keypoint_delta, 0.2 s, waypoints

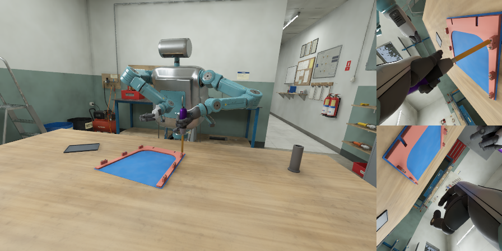R -257 195 893, -92 19 -35, 36 0 -93, 5, tips 17 32 106, 18 62 108, 6 43 74. L -38 189 726, -38 37 -85, 90 -5 -43, 0, tips 65 -96 79, 21 -31 76, 5 -27 63. Base. Camera 353, 1 24 97, 100 -4 0

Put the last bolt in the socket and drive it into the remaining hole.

R499500499499501505502501497t500500500i500500500m500500500 L501506500500498499500497499t499500501i501500492m500495495 B500500500
